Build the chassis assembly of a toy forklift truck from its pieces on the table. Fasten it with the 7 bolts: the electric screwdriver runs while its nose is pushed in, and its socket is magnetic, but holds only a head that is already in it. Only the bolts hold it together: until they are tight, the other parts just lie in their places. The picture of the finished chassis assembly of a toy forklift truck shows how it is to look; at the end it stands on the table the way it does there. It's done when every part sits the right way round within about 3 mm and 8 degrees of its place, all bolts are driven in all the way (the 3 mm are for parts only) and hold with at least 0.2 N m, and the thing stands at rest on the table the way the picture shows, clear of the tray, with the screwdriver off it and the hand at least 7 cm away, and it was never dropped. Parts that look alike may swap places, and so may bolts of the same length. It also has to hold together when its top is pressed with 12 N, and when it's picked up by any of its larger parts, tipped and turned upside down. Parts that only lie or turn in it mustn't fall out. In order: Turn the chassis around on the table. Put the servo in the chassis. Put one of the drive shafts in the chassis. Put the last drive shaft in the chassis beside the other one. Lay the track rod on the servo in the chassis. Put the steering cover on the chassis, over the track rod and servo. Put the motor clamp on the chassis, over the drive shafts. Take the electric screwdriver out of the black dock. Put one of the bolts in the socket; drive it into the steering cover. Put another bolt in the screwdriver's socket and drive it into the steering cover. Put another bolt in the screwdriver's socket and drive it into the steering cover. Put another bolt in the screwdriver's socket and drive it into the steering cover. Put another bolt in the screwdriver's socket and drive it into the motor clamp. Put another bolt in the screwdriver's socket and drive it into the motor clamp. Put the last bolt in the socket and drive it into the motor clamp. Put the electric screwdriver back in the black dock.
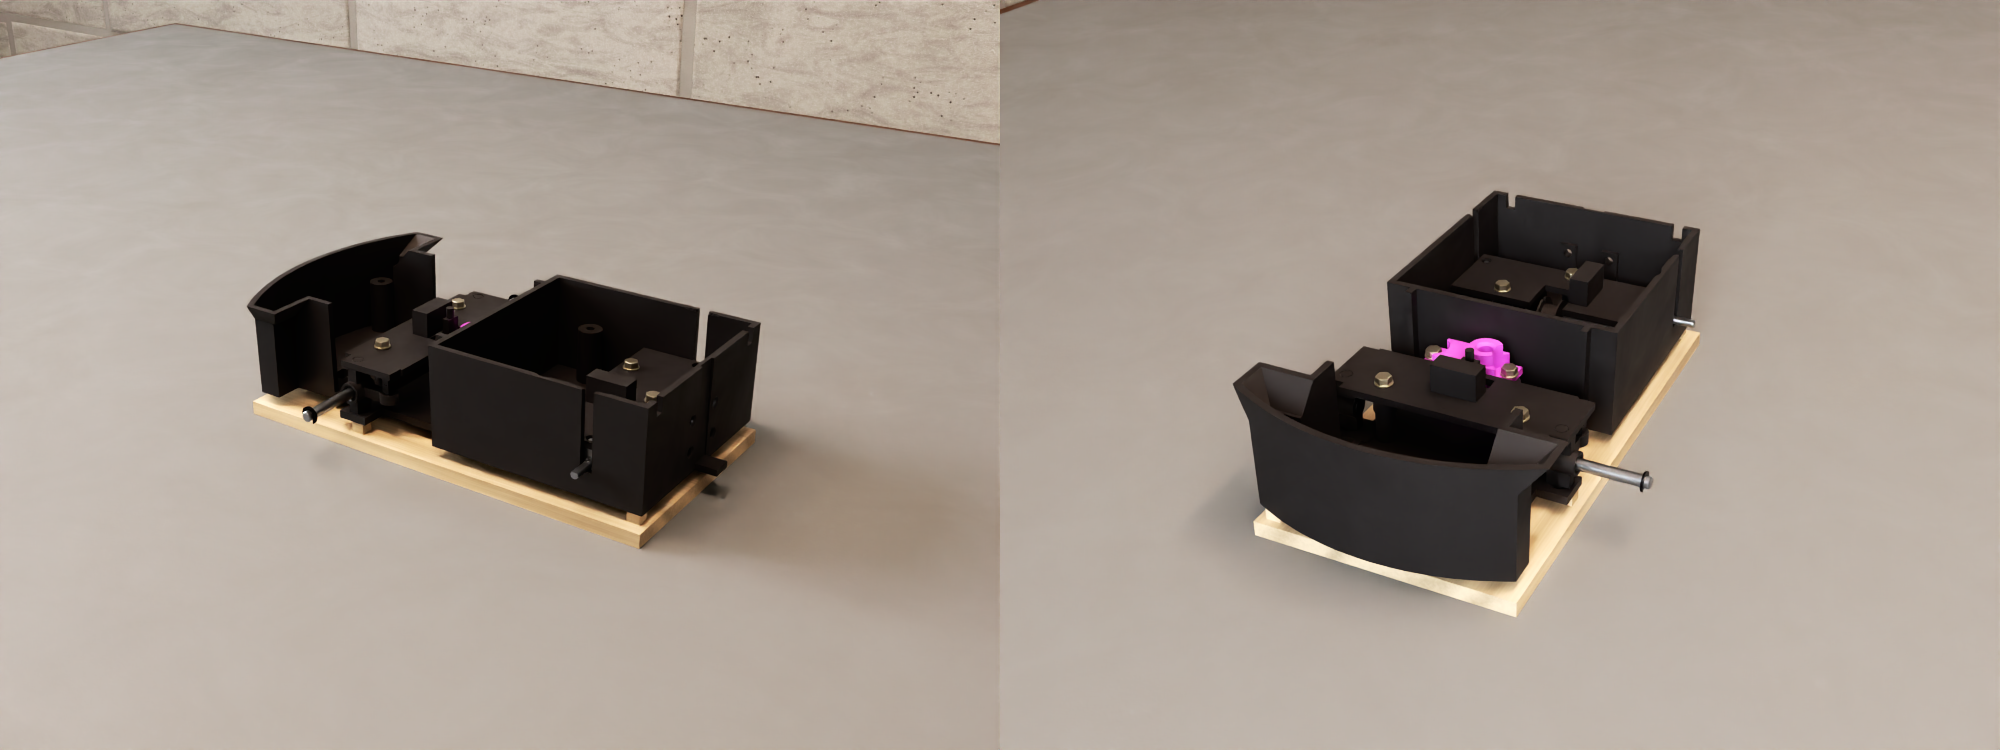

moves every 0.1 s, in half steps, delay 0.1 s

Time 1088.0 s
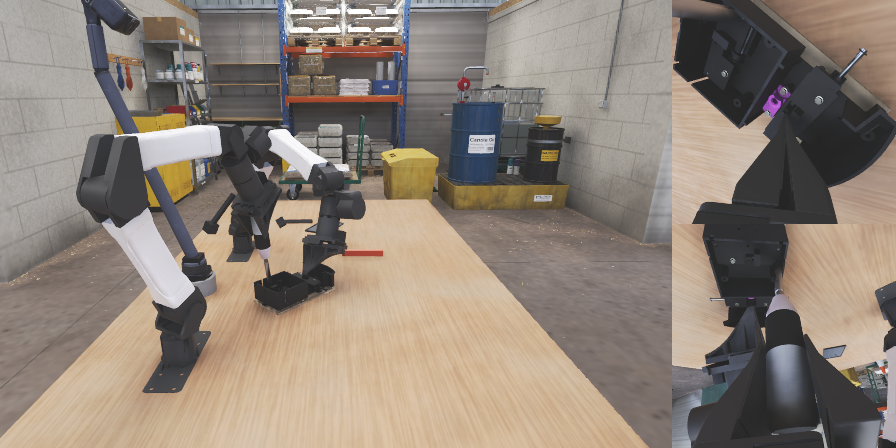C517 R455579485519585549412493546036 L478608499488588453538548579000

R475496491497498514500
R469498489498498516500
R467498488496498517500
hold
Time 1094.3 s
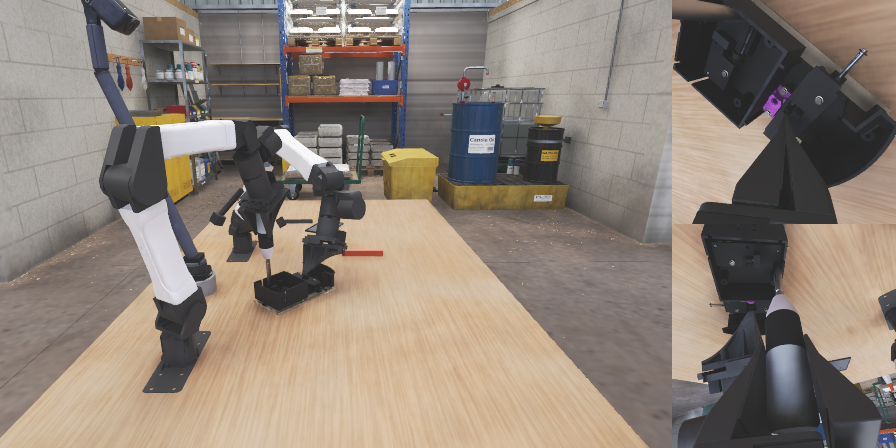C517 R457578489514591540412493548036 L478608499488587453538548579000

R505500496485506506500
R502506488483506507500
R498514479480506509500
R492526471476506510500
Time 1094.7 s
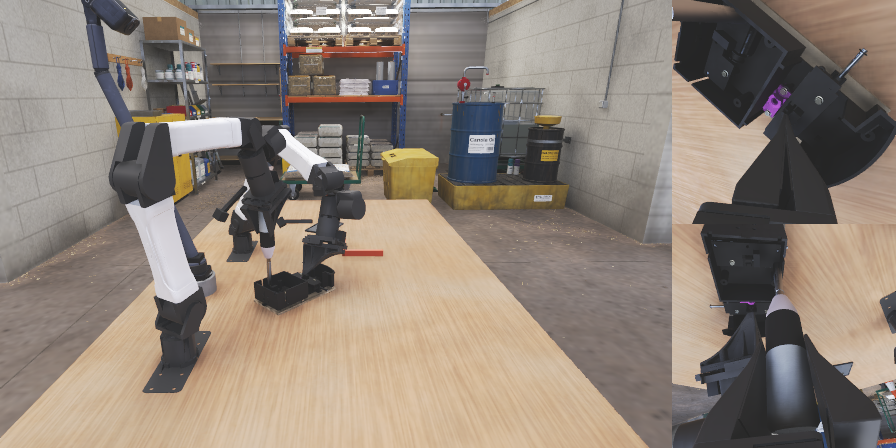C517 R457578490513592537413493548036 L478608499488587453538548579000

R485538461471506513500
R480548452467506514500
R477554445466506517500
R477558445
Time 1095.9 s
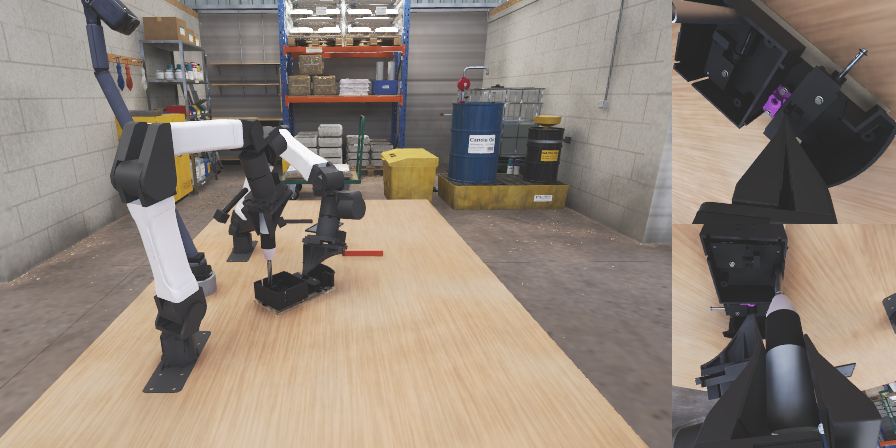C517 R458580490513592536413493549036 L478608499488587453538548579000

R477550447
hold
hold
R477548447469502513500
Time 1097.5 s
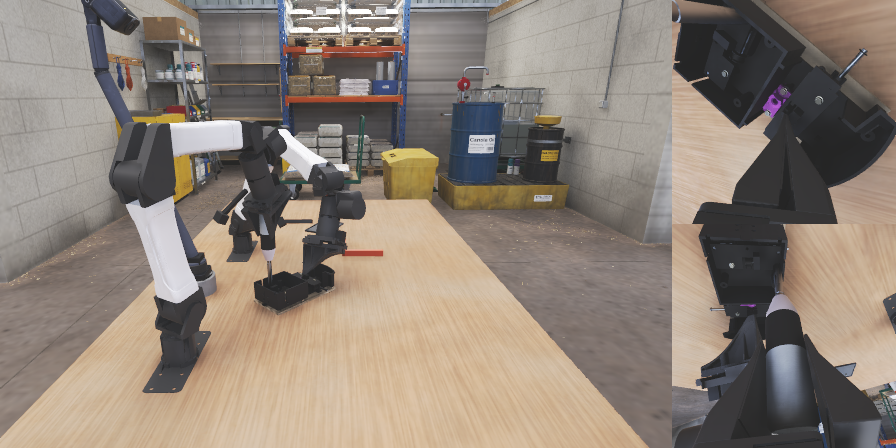C517 R457580490513592537413493549036 L478608499488587453538548579000

hold
hold
hold
hold
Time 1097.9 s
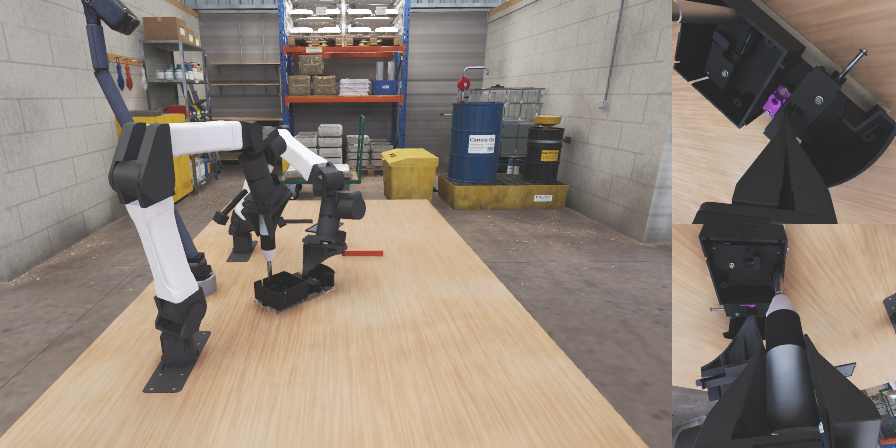C517 R457580490514592537413493549036 L478608499488587453538548579000

hold
hold
hold
hold
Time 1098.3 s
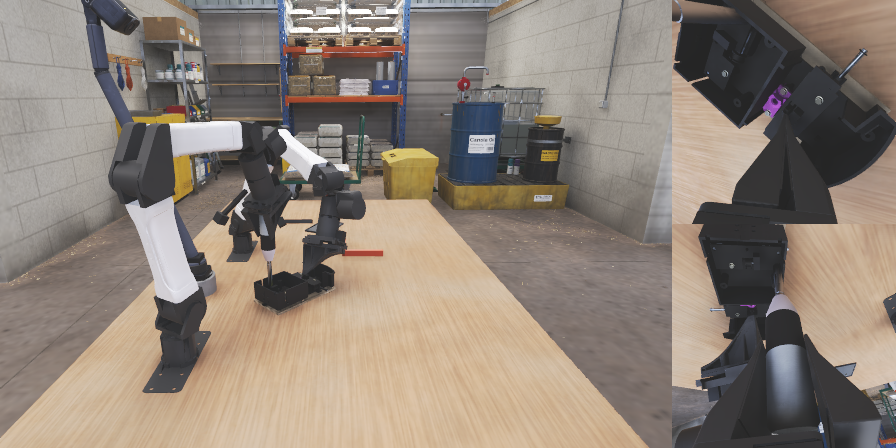C517 R457581490514592537413493549036 L478608499488587453538548579000

hold
hold
hold
hold
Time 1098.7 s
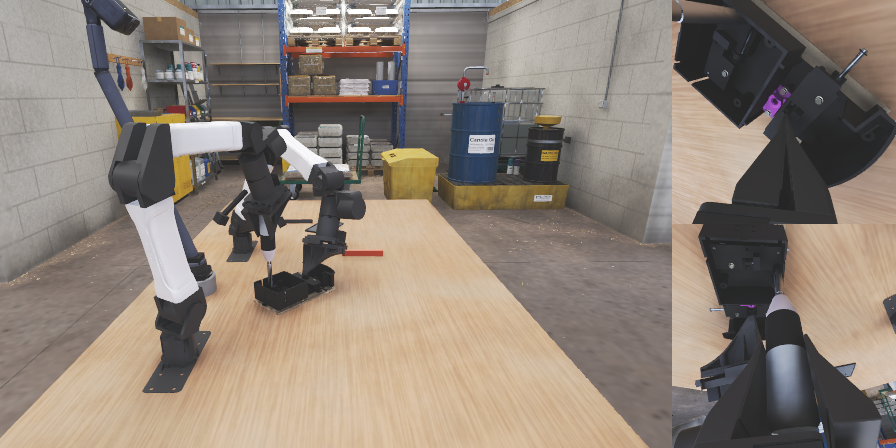C517 R457581490513592537413493549036 L478608499488587453538548579000

hold
hold
hold
hold
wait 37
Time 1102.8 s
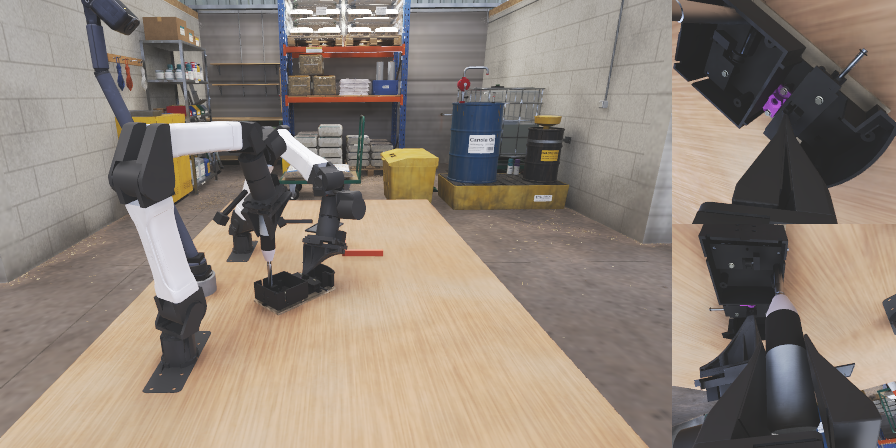C517 R457581490513592537413493548036 L478608499488587453538548579000

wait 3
R479536450471504513500
R484522461478502509500
R489508474487502505500
R496492486494500502500
R500484496497500499500
R503478501501500497500
R503476501
R502468499499500498500
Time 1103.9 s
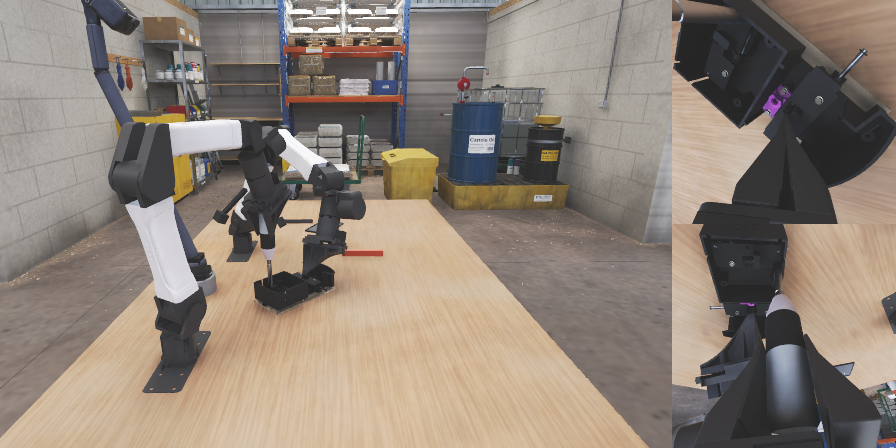C517 R457579490513592538413493548036 L478608499488587453538548579000

R502458499
R503444503501500497500
R504438505505500496500
R508444509507500495500
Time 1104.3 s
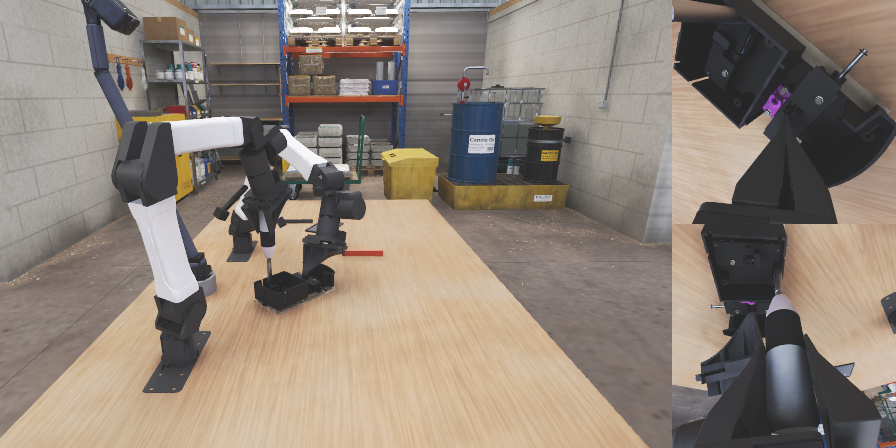C517 R457576490513592537413493548036 L478608499487587453538548579000

R508460509
hold
R505480507
hold
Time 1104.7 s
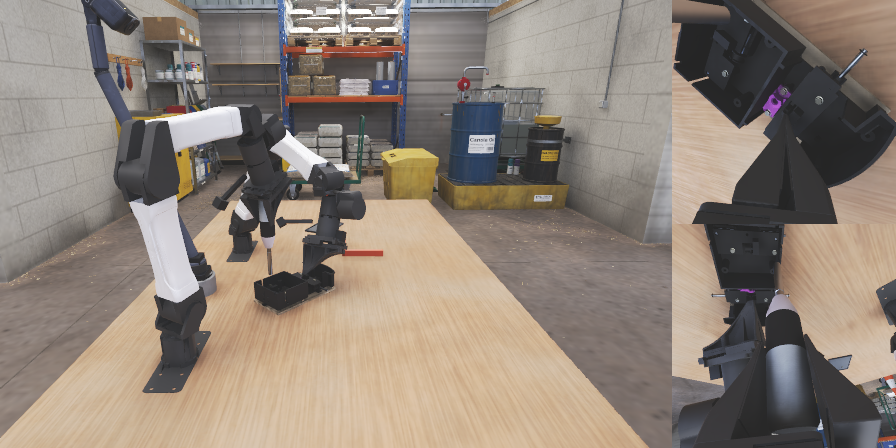C517 R457572490513592538413492548036 L478608499487587453538548579000

hold
R509480511506500493500
R509480511
hold
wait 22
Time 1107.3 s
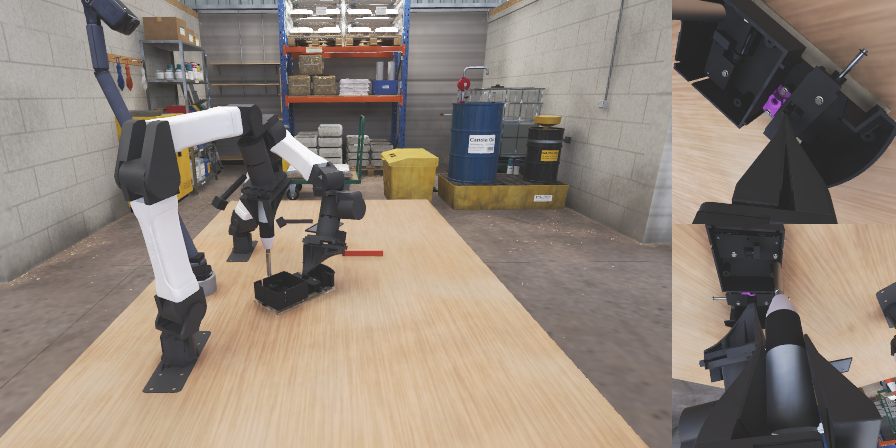C517 R457572490513592537413493548036 L478607498488587453538548579000

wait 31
L504570529522498501500
L503540523517500499500
L504508514510500498500
L501482508504500498500
L501464506501500497500
L503456512502500495500
R513478516509498490500 L506452524505500491500
R526468530514494481500 L500452546507498491500
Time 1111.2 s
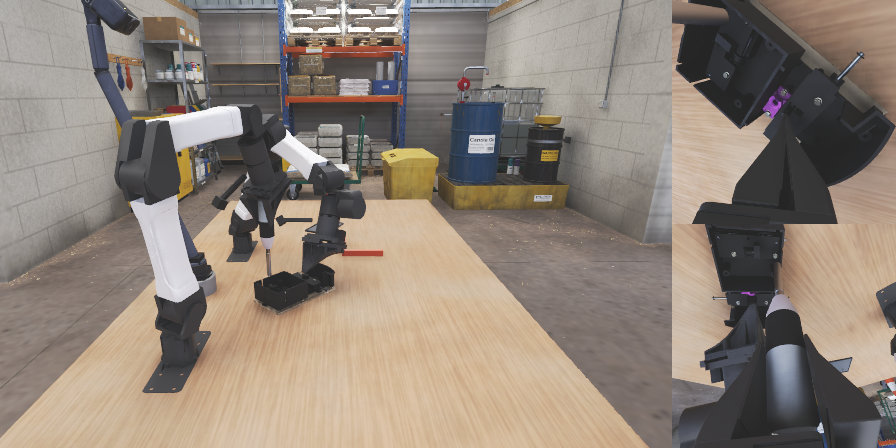C517 R457572490513592537413493548036 L477605499487587453537548579000

R538452545520490470500 L493452575509494492500
R550430552527486456500 L494448609509486492500
R561416561533482445500 L495454637513478495500
R566424563533480440500 L499464650516472497500
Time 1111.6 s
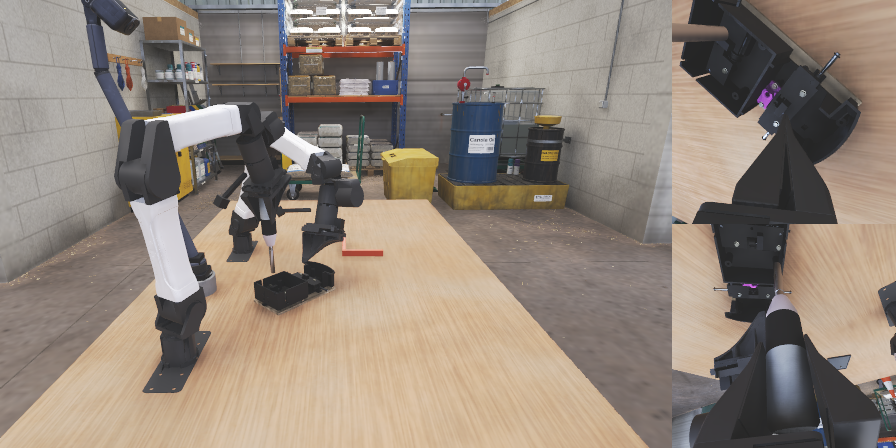C517 R459569492518590540410498544036 L478599509492589454534546582000

R567432561532478437500 L503472651518468497500
R567428561533478434500 L502478649519466498500
R564426560535480433500 L502480649521464498500
R564422560532482432500 L503480646521460498500
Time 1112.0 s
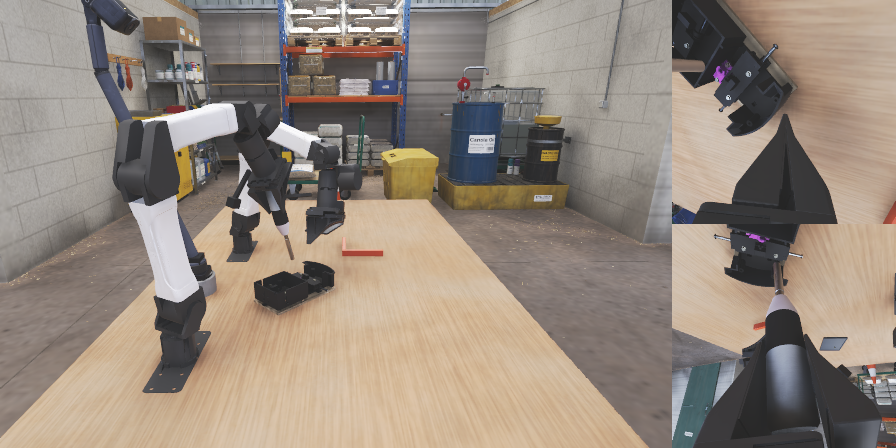C517 R465566498530582549407513535036 L481595530501591459518540590000

R564416560534484431500 L504482648521458498514
R563408560535486429500 L502488649522454500508
R562402559537488428500 L499494652522452501507
R558396554539490427500 L495498652522450501500
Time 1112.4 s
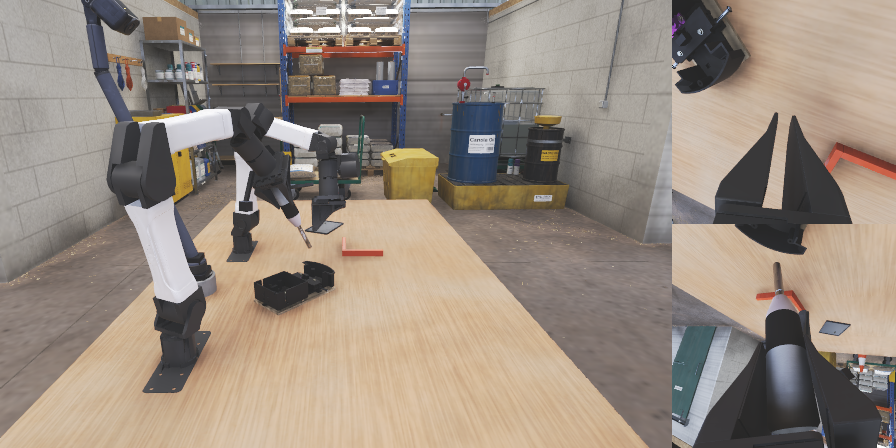C517 R470564504542571556409531529036 L484592550512594467496534594011

R554392551539490429500 L491500652523450503500
R548398542536492432500 L486504651521448504500
R539406536535494439500 L489506654521448504500
R530416529532496447500 L504512659522446501500
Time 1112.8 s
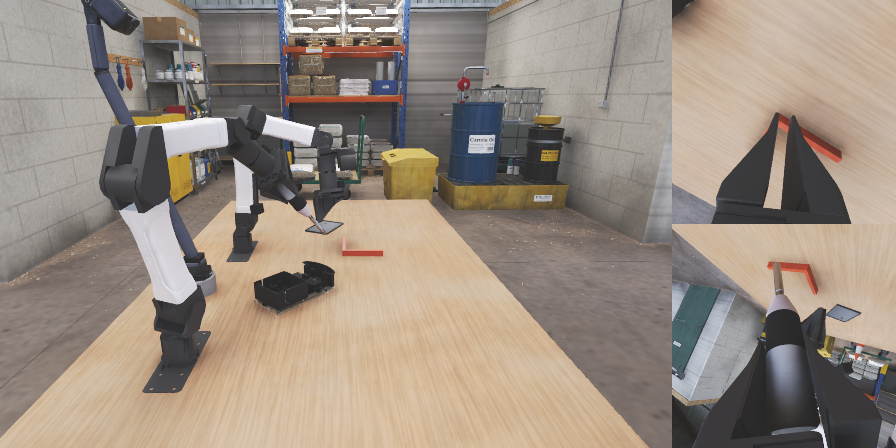C517 R474561508551558563416547525036 L486593573519596479470527592011

R523422523530498457500 L516516661522446501500
L516522656521444504500
L515528654519442505500
L515534654519442505500
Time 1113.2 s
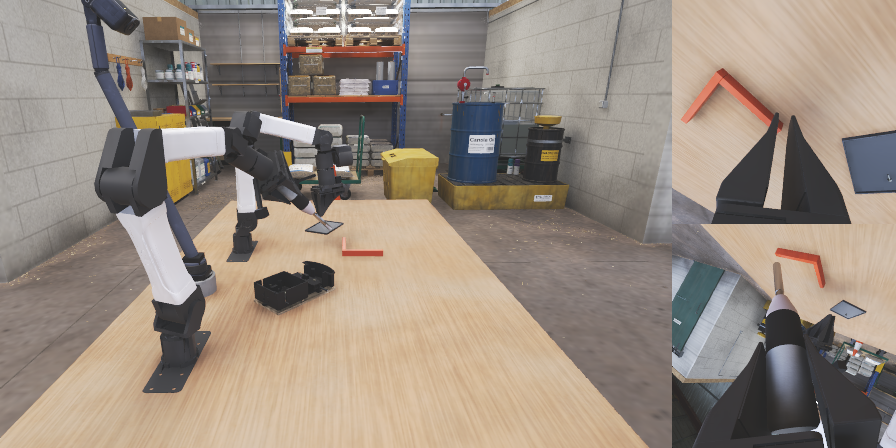C517 R475561509555553565419554523036 L486595594521597491445519581011

L509536655519444505500
L505536654518448506500
L501538656516450506500
L496540654516454506500
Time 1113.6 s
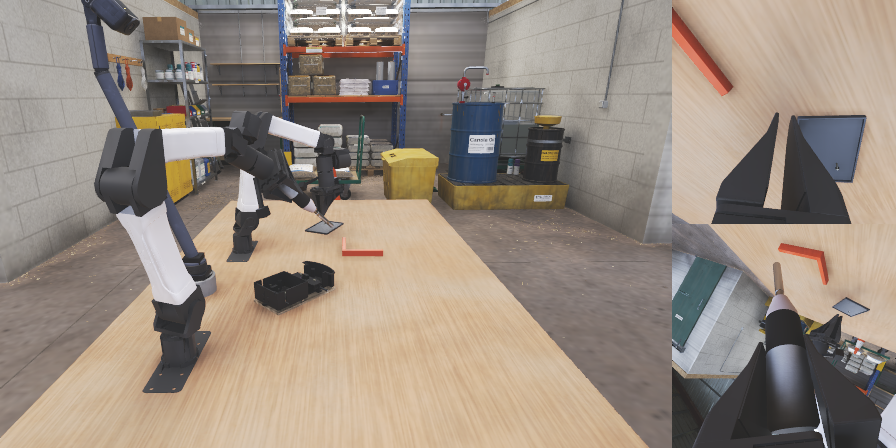C517 R476561509555552565420555524036 L485601615517599501425512565011

L492542651515456509500
L492544645513460510500
L496546643510462509500
L502548643510466509500
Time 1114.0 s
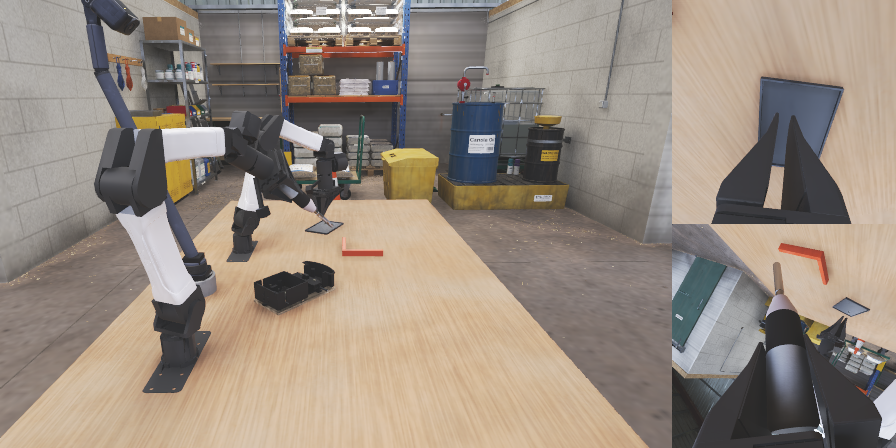C517 R476561509555552565420555524036 L483606632512599507414507551011

L506548637509470507500
L510542615509476505500
L508534590
L505522559505488502500
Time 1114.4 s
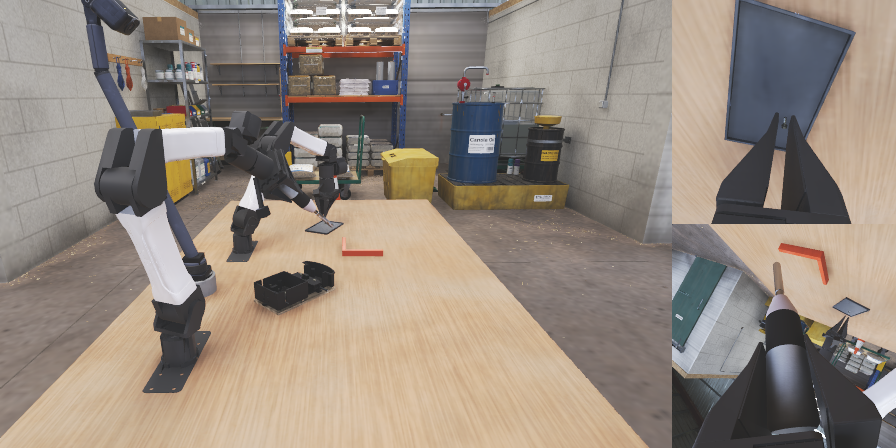C517 R476561509555552565420555524036 L484612650508599510408504539011

hold
hold
hold
hold
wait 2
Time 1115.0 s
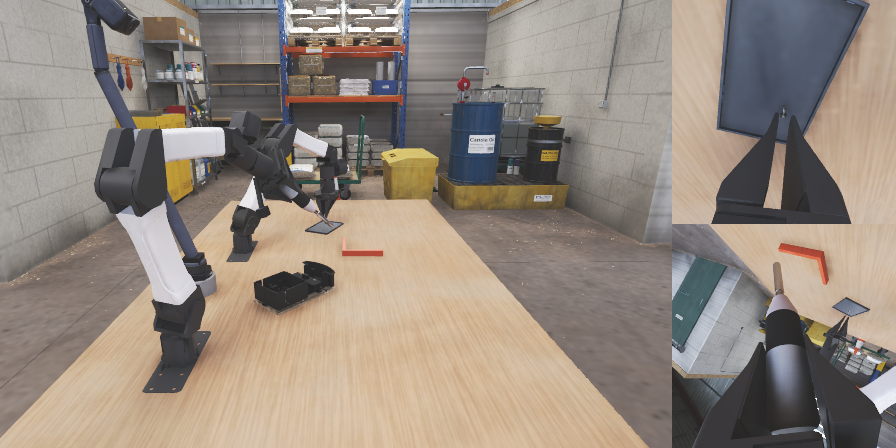C517 R476561509555552565420555524036 L485614653508599511407504537011

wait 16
L501508517503496503500
hold
hold
hold
L500510515
hold
hold
hold
hold
hold
hold
hold
L501516513501494502500
L502536504496486500500
L503554497490480498500
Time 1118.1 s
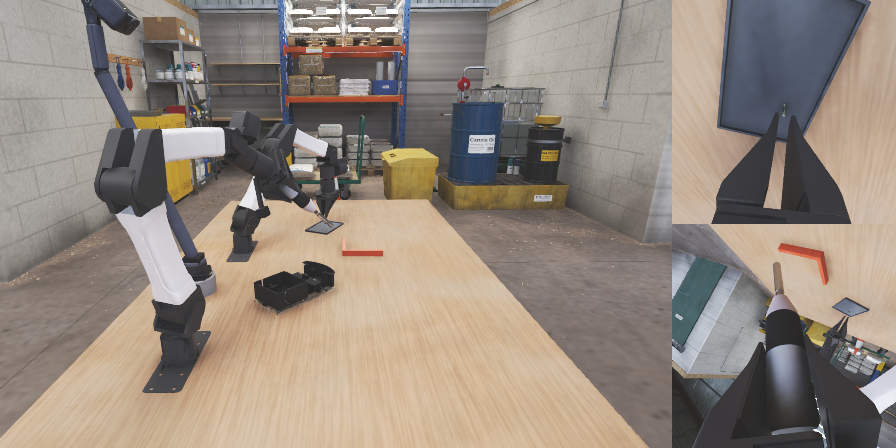C517 R476561509555552565420555524036 L485614654508599512407504537011

L501560493488480498500
L498560490
hold
hold
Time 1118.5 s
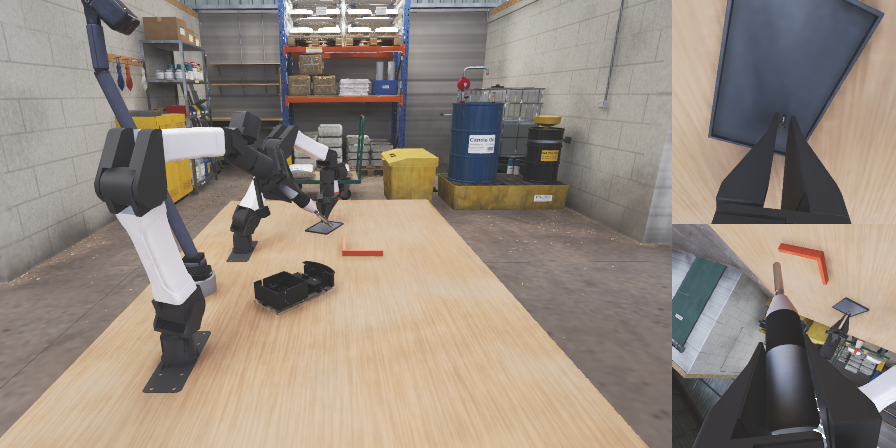C517 R476561509555552565420555524036 L484619653507599509405504531011

L504524500
hold
hold
hold
hold
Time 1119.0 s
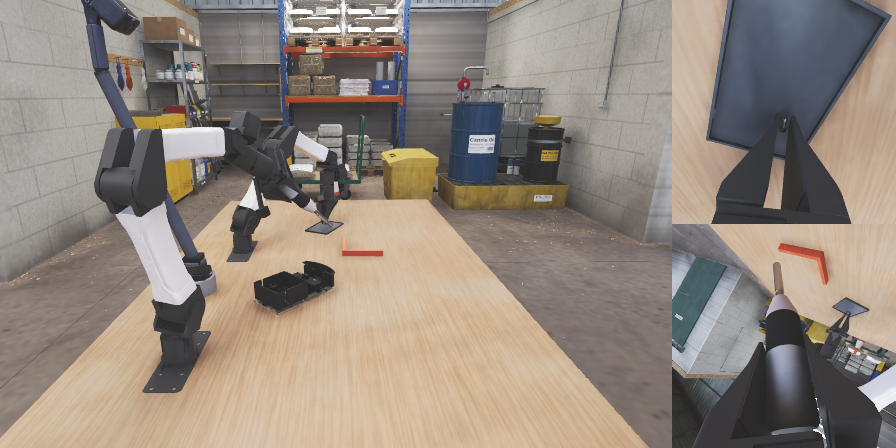C517 R476561509555552565420555524036 L485619653508599510405504530011

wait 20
L501520497
L501508506502498499500
L500498515509500501500
L500496520512502502500
L499496522
L499498522512502502500
hold
L499498513506500499500
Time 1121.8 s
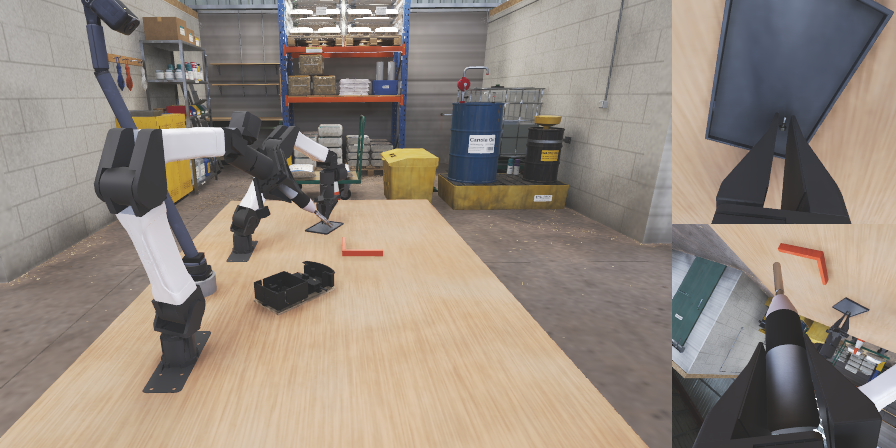C517 R476561509555552565420555524036 L485619654507599511405504530011

L501498506502500499500
L502498504
hold
hold
hold
hold
hold
hold
hold
hold
hold
hold
hold
hold
L500498504
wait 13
L499506503498500501500
L497518499497500503500
L499524498495500504500
L498526496493500505500
L498528496
L499526498
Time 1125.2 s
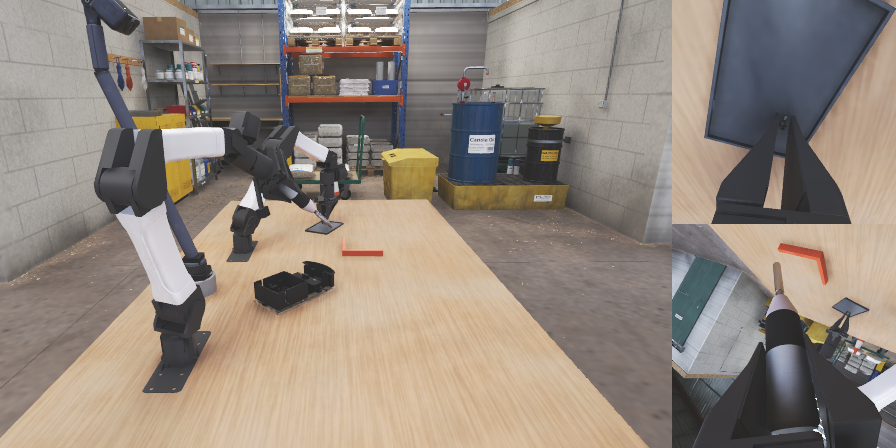C517 R476561509555552565420555524036 L485620654507599511405503530011

L499524498
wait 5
L499522498495500504497
L500514500497500503500
L500500504500500500500
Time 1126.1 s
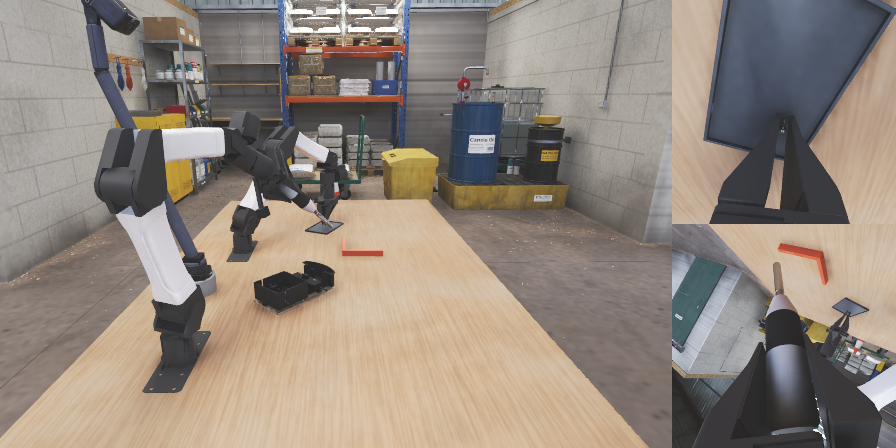C517 R476561509555552565420555524036 L485620654507599511405503530006

L501496506502500499497
hold
hold
hold
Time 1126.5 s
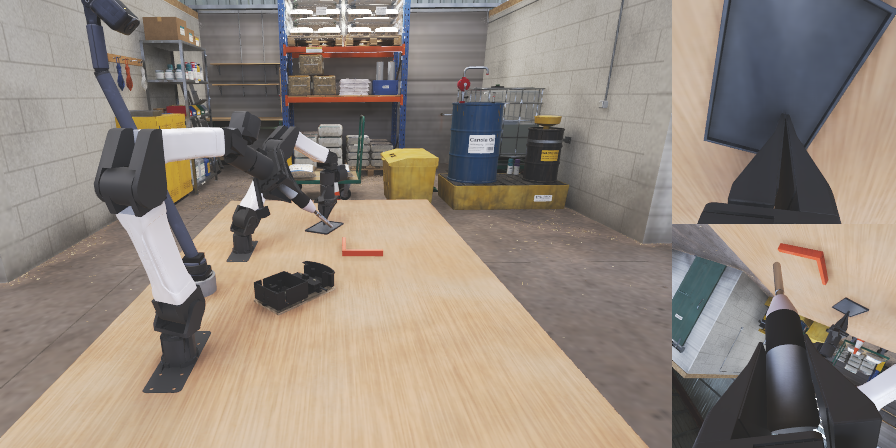C517 R476561509555552565420555524036 L485620654507599511405504530001

hold
hold
hold
hold
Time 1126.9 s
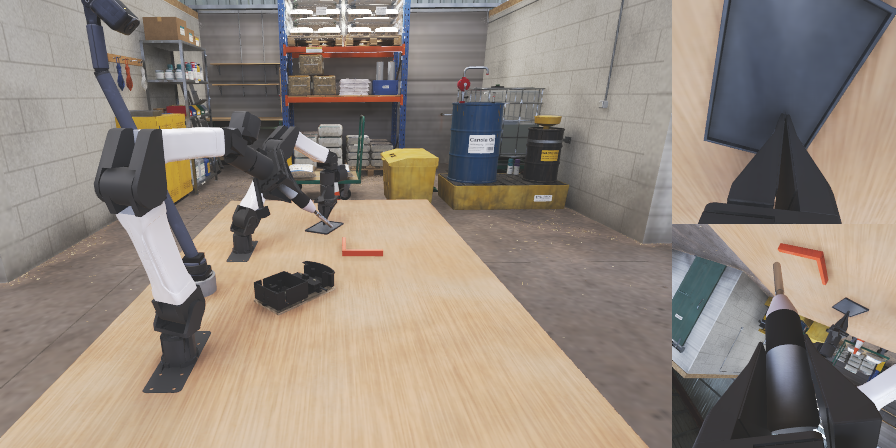C517 R476561509555552565420555524036 L485620654507599511405504530002

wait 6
L500494504
L500476504502494499500
L501458506503486497500
L501450508505472496500
L499448513507456495500
L493458509503442497500
L487468505501430497500
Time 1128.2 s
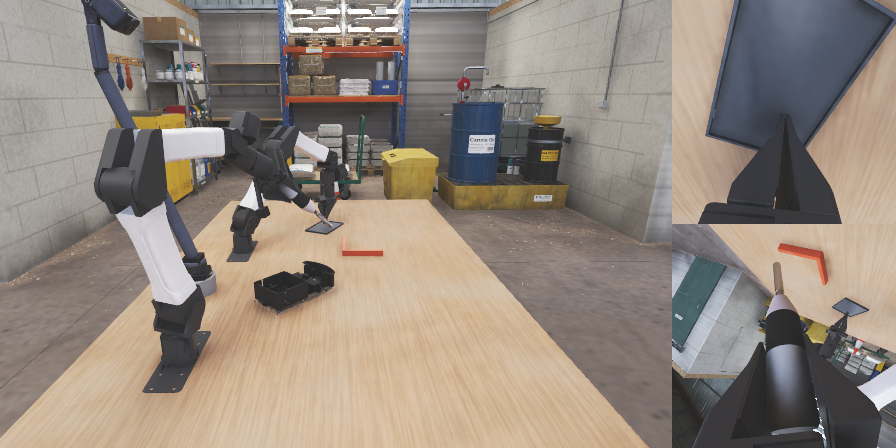C517 R476561509555552565420555524036 L485618654507599510403504524002

L487474505499422498500
L490478502498416496500
L492480501498414496500
L494482501498412496500
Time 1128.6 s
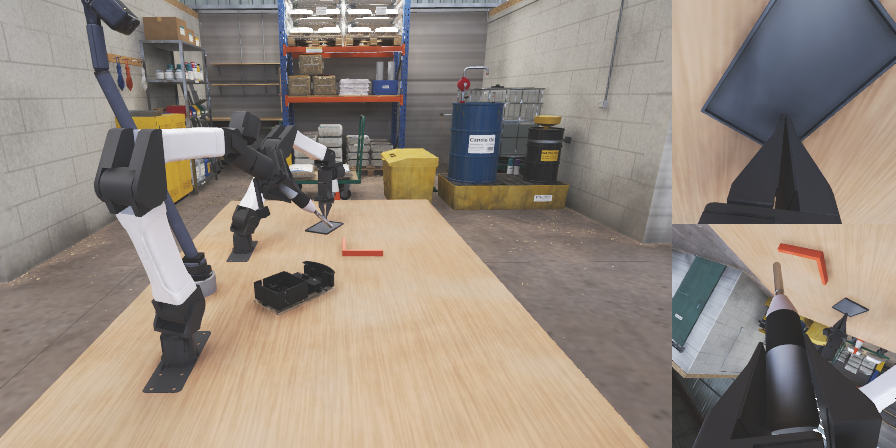C517 R476561509555552565420555524036 L485617655505599510401506490002

L499480507501412493500
L501478513503412492500
L503476518504412490500
L506476524508414488500
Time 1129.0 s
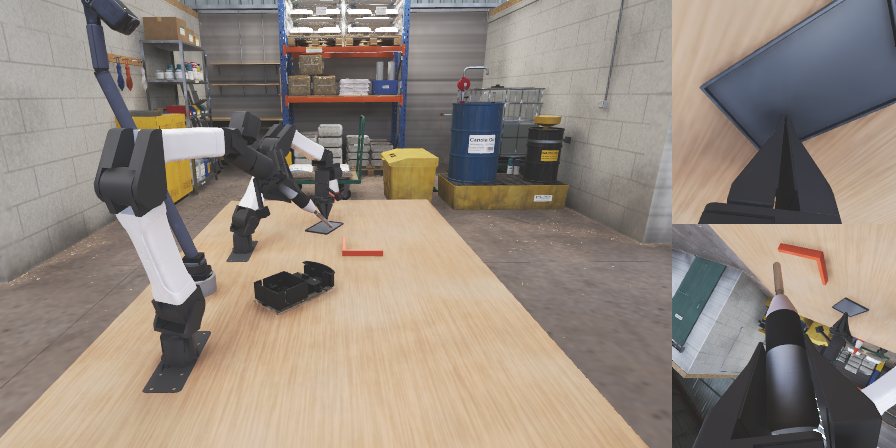C517 R476561509555552565420555524036 L486617654504599509409508459002

L506478524509422490500
L503482523509432490500
L502488521509448492500
L499496518508462494500
